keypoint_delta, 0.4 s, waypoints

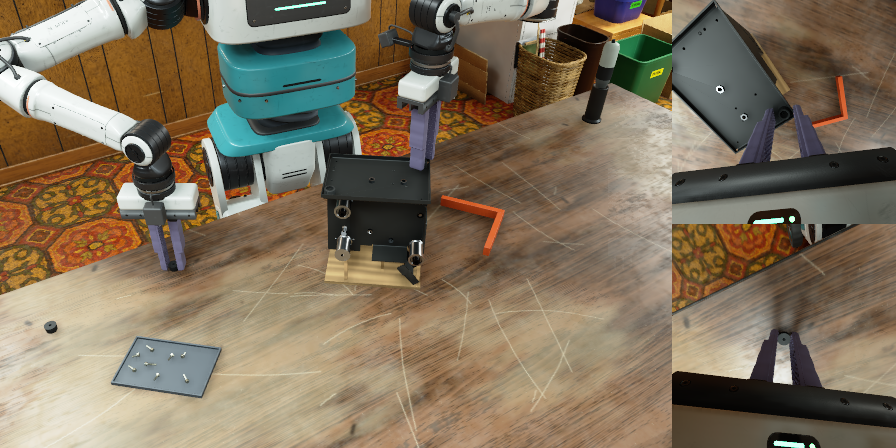R -310 780 863, -1 100 0, 100 1 -1, 19. L 147 589 923, 1 100 0, 53 0 85, 29. Base. Camera 798, 0 63 78, 100 1 0

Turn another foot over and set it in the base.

R501491500518501500480501500 L500491500499501499499500499 B500500500
